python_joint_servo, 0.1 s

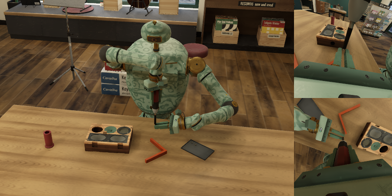R joints 138 1 -98 76 -94 110 0, 510 50 250, 1 1 -100, 61 -79 -1, 31. L joints 57 46 -49 106 -73 58 -81, 510 61 96, 0 -97 -24, -100 0 0, 10. Torso joints 166. Base. Camera 1923 235 1089, -85 -14 -50, -16 99 1
right.servo_j([2.411, 0.024, -1.713, 1.327, -1.641, 1.912, -0.006])
right.gripper.move(0.031)
left.servo_j([1.003, 0.802, -0.858, 1.854, -1.273, 1.011, -1.411])
left.gripper.move(0.010)
torso.move(0.166)
base.move(0.000, 0.000, 0.000)

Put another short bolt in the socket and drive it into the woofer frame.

right.servo_j([2.413, 0.024, -1.713, 1.326, -1.640, 1.914, -0.008])
right.gripper.move(0.021)
